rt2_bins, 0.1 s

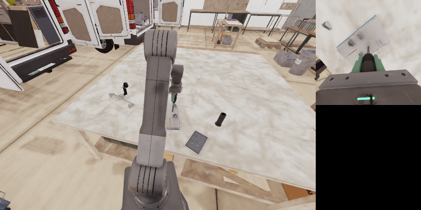R 575 -220 162, 0 1 -100, 76 -65 -1, 32. Base. Camera -85 -12 736, 72 -10 -68, -13 -99 0

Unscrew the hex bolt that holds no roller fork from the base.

0 128 128 127 128 127 168 255 128 128 128
